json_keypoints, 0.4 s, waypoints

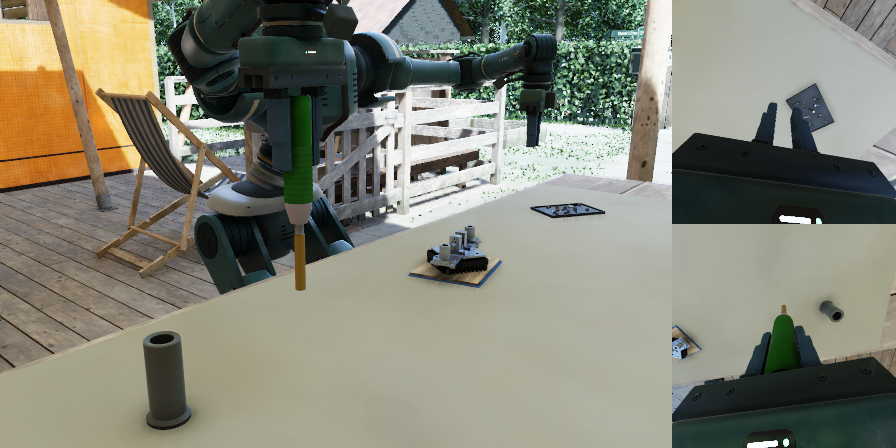R 550 -524 276, 0 0 -100, 0 -100 0, 31. L 397 392 184, 0 0 -100, -21 98 0, 21. Base. Camera 1018 -975 379, -65 71 -26, 74 67 -1
{"right": {"points": [550.1, -523.2, 396.2, 550.4, -497.8, 276.2, 550.5, -549.2, 276.3]}, "left": {"points": [396.6, 392.1, 303.5, 392.6, 412.3, 183.6, 401.3, 372.5, 183.5]}, "base": [0.0, 0.0, 0.000]}

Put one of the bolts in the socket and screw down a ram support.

{"right": {"points": [549.7, -523.3, 397.2, 550.2, -513.6, 277.2, 550.2, -533.6, 277.2]}, "left": {"points": [396.2, 391.9, 303.6, 392.4, 412.2, 183.6, 401.1, 372.5, 183.5]}, "base": [13.0, 28.0, 0.000]}
